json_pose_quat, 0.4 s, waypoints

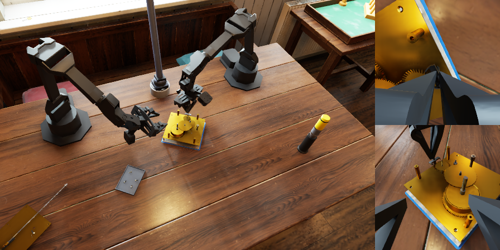R 267 -99 114, -17 81 -56, 98 20 0, 60. L 228 48 71, 13 0 -99, -41 91 -5, 3. Camera 937 -359 1001, -54 31 -78, 42 91 7
{"right": {"position": [0.267, -0.099, 0.114], "rotation": [0.363, -0.558, -0.685, -0.295], "gripper": 0.060}, "left": {"position": [0.228, 0.048, 0.071], "rotation": [0.066, -0.209, 0.976, -0.013], "gripper": 0.003}}

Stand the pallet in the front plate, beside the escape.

{"right": {"position": [0.267, -0.099, 0.113], "rotation": [0.363, -0.558, -0.686, -0.295]}, "left": {"position": [0.228, 0.048, 0.069], "rotation": [0.065, -0.209, 0.976, -0.011], "gripper": 0.000}}
